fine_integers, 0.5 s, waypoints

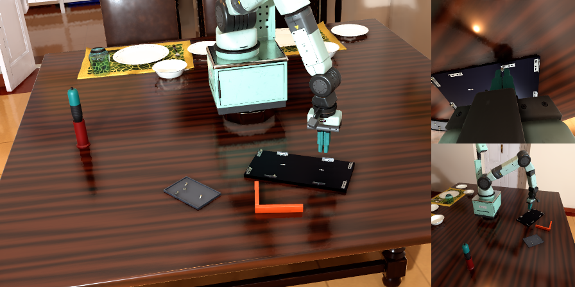R 413 160 59, -4 2 -100, 48 88 0, 6. Camera 1885 -324 947, -87 9 -49, 14 99 -6
41294,16005,5878,-7718,-30026,-143,617

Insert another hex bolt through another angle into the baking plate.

42229,15472,3878,-7718,-30026,-152,17
